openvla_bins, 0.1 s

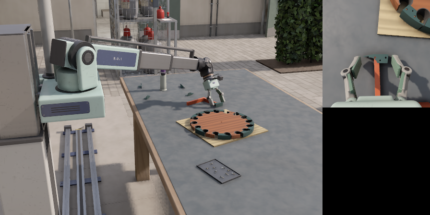R 315 -28 1995, 32 94 -8, -80 23 -55, 72. Base. Camera 728, -1 -93 -37

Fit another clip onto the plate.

128 124 126 128 128 128 192 128 128 128
